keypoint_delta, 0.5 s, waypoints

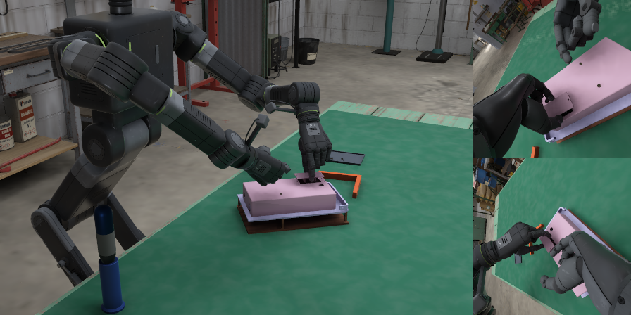R 96 548 1384, 19 17 97, 74 62 -26, 27, tips 15 17 124, 15 76 126, 6 43 74, -10 41 65, -22 39 59. L 191 614 1433, 2 100 -2, -19 2 98, 19, tips 15 -23 124, 15 -69 125, 6 -45 62, -10 -43 56, -22 -42 51. Base. Camera 719, 0 37 93, 100 1 0

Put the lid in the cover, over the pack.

R500500500503503499497497502t500500500i500501500m500500499r500500500l500500500 L500504501503499486498500515t500491498i500509498m500500500r499500501l501501501 B500500500
